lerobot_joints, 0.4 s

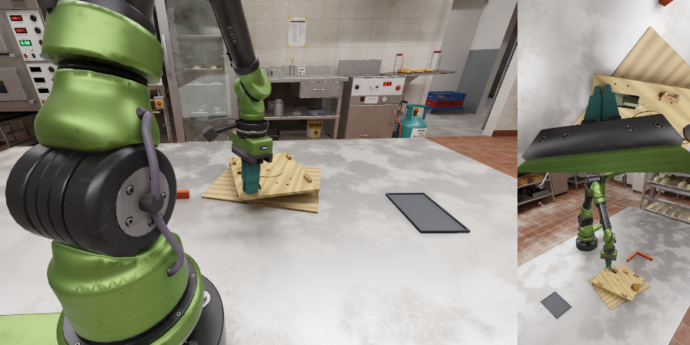R joints 20 20 -2 123 -8 46 23, 312 -115 50, -3 5 -100, 87 49 0, 6. Camera -174 -122 314, 90 -2 -43, -3 -100 -1
{"j1.pos": 20.2, "j2.pos": 20.1, "j3.pos": -1.7, "j4.pos": 122.9, "j5.pos": -7.6, "j6.pos": 46.0, "j7.pos": 23.0, "grip.pos": 6}

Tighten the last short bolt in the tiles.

{"j1.pos": 17.3, "j2.pos": 20.1, "j3.pos": -4.9, "j4.pos": 123.1, "j5.pos": -5.2, "j6.pos": 45.4, "j7.pos": 36.4, "grip.pos": 8}
